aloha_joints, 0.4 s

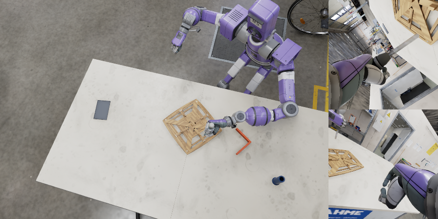R joints 21 65 40 132 73 -78 16, 439 -352 252, 25 5 -97, 95 17 26, 0, tips 17 37 107, 18 58 108, 6 43 74, -10 41 66. L joints 100 49 -72 93 3 -20 -17, 741 190 259, 97 26 -5, -26 97 4, 0, tips 35 -64 102, 20 -39 67, 5 -38 66, -9 -35 60. Torso joints 355. Base. Camera 1191 378 1689, -25 -31 -92, -72 69 -3
[1.741, 0.855, -1.249, 1.622, 0.049, -0.351, -0.294, 0.00, 0.035, -0.064, 0.102, 0.020, -0.039, 0.067, 0.005, -0.038, 0.066, -0.009, -0.035, 0.060, 0.370, 1.130, 0.701, 2.303, 1.267, -1.355, 0.283, 0.00, 0.017, 0.037, 0.107, 0.018, 0.058, 0.108, 0.006, 0.043, 0.074, -0.010, 0.041, 0.066, 0.355, 0.000, 0.000, 0.000]

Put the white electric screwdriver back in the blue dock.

[1.683, 0.956, -1.188, 1.704, 0.026, -0.437, -0.263, 0.00, 0.034, -0.064, 0.102, 0.021, -0.047, 0.057, 0.006, -0.046, 0.060, -0.010, -0.042, 0.053, 0.370, 1.129, 0.703, 2.304, 1.268, -1.355, 0.282, 0.00, 0.017, 0.037, 0.106, 0.018, 0.057, 0.108, 0.006, 0.043, 0.074, -0.010, 0.040, 0.065, 0.355, 0.000, 0.000, 0.000]
